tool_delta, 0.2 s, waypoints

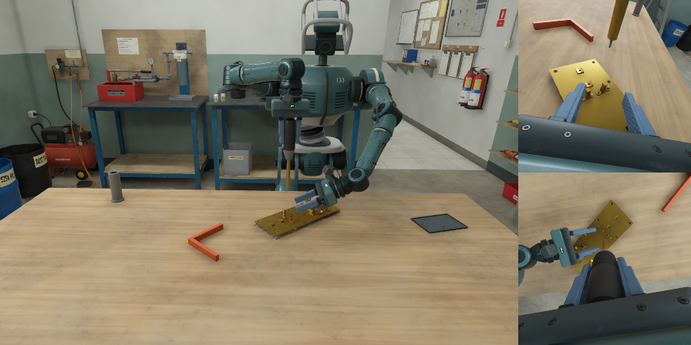R 94 291 1024, 1 100 -1, -100 0 -5, 37. L 135 518 1033, -90 44 4, 4 -1 100, 56. Base. Camera 1347, 0 37 93, 100 0 0

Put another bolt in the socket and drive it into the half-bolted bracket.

R499501535500499499490 L500500500500500500501 B500500500
